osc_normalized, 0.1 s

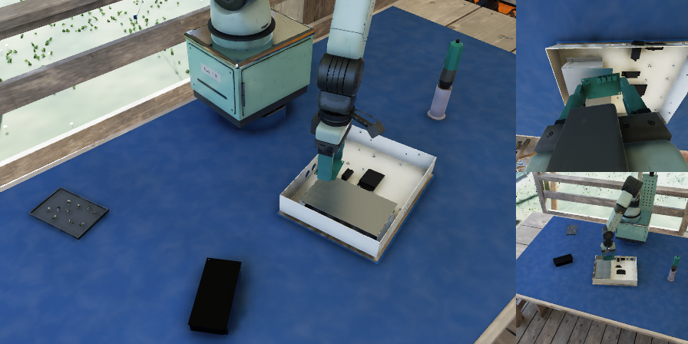R 372 -103 106, 1 0 -100, -39 92 0, 65. Camera 876 -760 830, -55 49 -68, 67 74 0

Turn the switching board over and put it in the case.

[-0.009, 0.156, 0.002, -0.008, 0.004, -0.031, -0.18]
